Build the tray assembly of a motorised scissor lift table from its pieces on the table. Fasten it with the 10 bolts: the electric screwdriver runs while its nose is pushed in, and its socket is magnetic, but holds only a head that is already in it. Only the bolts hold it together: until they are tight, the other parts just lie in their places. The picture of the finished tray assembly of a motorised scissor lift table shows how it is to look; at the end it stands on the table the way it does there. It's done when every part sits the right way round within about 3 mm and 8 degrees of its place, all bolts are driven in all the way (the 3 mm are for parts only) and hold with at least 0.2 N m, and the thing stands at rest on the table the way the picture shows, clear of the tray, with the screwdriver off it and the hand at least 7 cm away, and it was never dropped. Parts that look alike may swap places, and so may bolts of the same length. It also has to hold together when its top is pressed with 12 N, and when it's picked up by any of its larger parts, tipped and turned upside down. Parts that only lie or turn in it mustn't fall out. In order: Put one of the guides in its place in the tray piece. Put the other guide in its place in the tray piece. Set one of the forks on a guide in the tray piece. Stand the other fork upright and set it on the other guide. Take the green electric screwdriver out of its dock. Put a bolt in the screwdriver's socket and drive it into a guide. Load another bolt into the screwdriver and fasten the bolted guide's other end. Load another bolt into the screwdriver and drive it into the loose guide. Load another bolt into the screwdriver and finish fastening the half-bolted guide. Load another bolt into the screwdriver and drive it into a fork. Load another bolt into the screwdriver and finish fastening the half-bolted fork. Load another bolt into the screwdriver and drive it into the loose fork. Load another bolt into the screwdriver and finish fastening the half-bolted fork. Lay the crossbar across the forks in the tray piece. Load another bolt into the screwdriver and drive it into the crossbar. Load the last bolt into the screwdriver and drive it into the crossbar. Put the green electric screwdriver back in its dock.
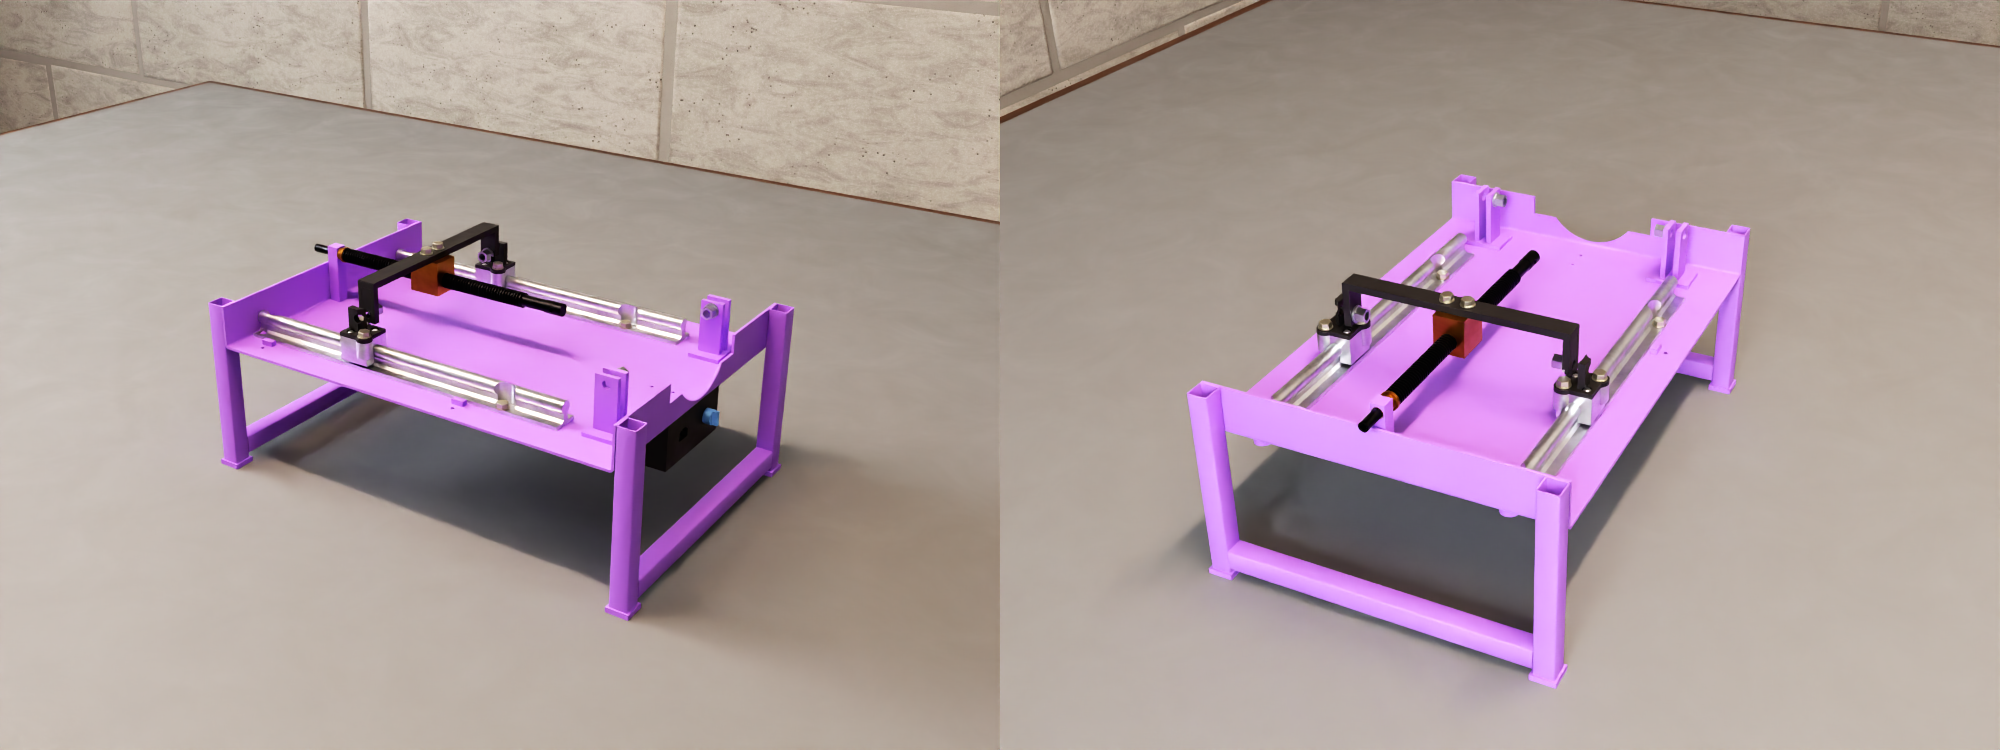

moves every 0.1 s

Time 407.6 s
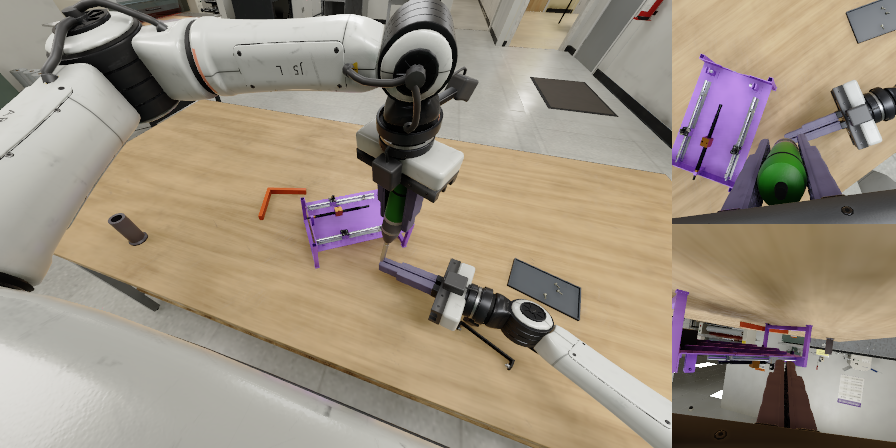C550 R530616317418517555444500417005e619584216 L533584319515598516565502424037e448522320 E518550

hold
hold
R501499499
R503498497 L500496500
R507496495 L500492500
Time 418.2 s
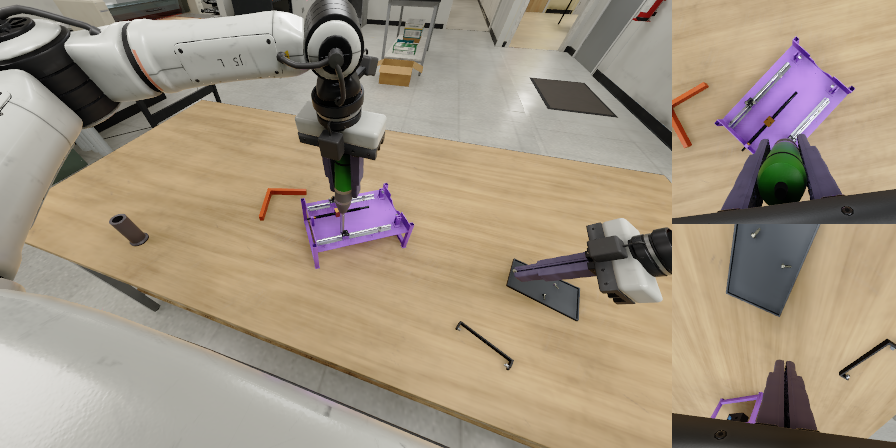C550 R600614309455584531462514408002e636547214 L510585341508598520590502457037e430523319 E518550

R448496504511498515500e501506490
R449497503510499516500
R449496503509500516500
R449496504508502517500
R449496504508502518500 L500506501
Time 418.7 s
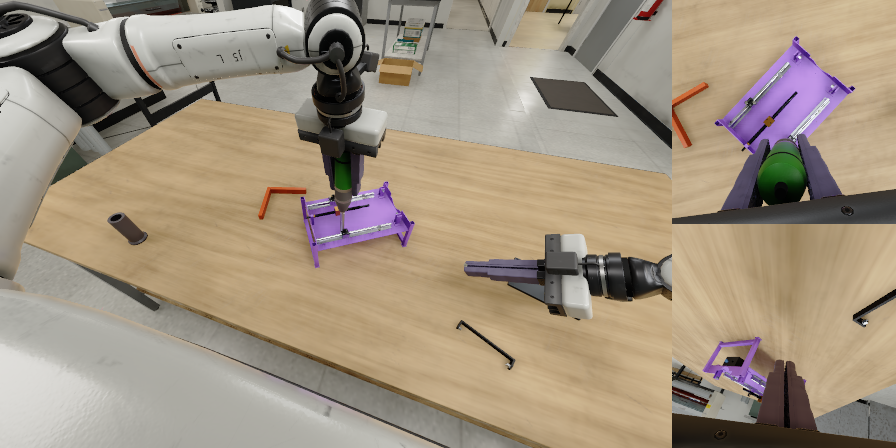C550 R571610311433560544458519411002e635552211 L510584341507598521590502457037e430522319 E518550

R450498503506503518500
R451502503504504519500 L500506500
R452505503503504520500
R455508503501504520500
R460510505500503517500
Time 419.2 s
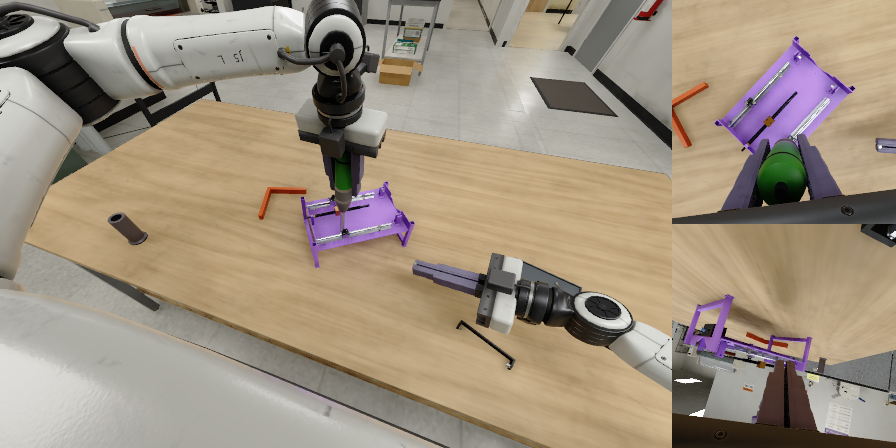C550 R547611312421532552448510415002e629569213 L510584341507598521590503457037e430522319 E518550

R465511507500502513500e475542502 L499506500
R473508508500502508500
R481505508500501504500
R488503507500500502500
R493502505
